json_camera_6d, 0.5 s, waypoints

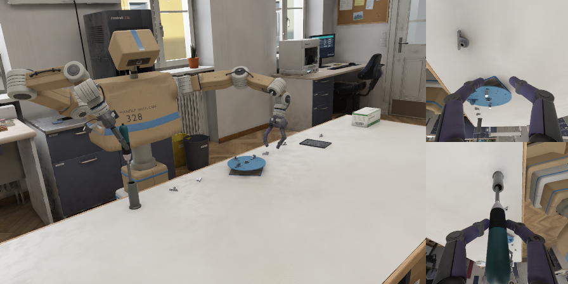R -327 12 1285, 43 79 44, -41 -26 87, 24, tips 0 -19 145, 0 21 146. L 297 15 1725, -21 98 -3, 75 15 -64, 44, tips 0 30 146, 0 -31 146. Base. Camera 643, -7 -95 -31
{"right": {"position": [-0.327, 0.012, 1.285], "rotation": [-0.803, 0.556, -0.216, -0.414, -0.259, 0.873], "gripper": 0.024, "thumb": [0.000, -0.019, 0.145], "index": [0.000, 0.021, 0.146]}, "left": {"position": [0.297, 0.015, 1.725], "rotation": [0.621, 0.157, 0.768, 0.754, 0.147, -0.640], "gripper": 0.044, "thumb": [0.000, 0.030, 0.146], "index": [0.000, -0.031, 0.146]}, "base": [0.000, 0.000, 0.000]}

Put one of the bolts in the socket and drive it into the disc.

{"right": {"position": [-0.327, -0.008, 1.279], "rotation": [-0.804, 0.555, -0.216, -0.414, -0.261, 0.872], "gripper": 0.009, "thumb": [0.000, 0.007, 0.131], "index": [0.000, -0.020, 0.122]}, "left": {"position": [0.297, 0.015, 1.725], "rotation": [0.621, 0.157, 0.768, 0.755, 0.147, -0.640], "gripper": 0.044, "thumb": [0.000, 0.030, 0.146], "index": [0.000, -0.030, 0.146]}, "base": [0.000, 0.000, 0.000]}
